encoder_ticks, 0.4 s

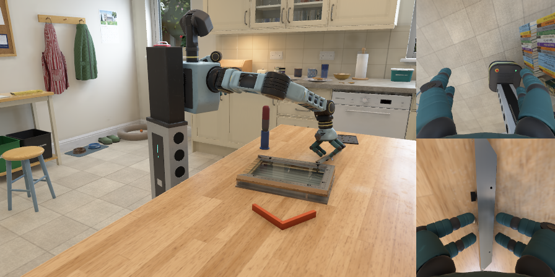R joints 67 97 -89 96 -100 66 84, 355 -582 7, 3 -17 -99, -15 97 -17, 29, tips 19 -23 109, 19 22 109, -19 22 108, -19 -22 108. L joints 68 61 -49 114 89 -114 140, 423 270 199, 0 0 -100, 0 -100 0, 112, tips 19 66 131, 19 -66 131, -19 -66 131, -19 66 131. Torso joints 608. Base. Camera -860 -1302 485, 59 76 -28, 79 -61 -1
2812,3153,1034,3142,910,2805,3006,29,19,-23,109,19,22,109,-19,22,108,-19,-22,108,2822,2737,1492,3346,3059,750,3635,112,19,66,131,19,-66,131,-19,-66,131,-19,66,131,608,0,0,2048

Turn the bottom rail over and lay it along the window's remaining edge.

2805,3149,1028,3138,906,2790,3009,30,19,-23,110,19,23,110,-19,24,109,-19,-23,109,2822,2736,1492,3346,3059,750,3635,112,19,66,131,19,-66,131,-19,-66,131,-19,66,131,608,0,0,2048
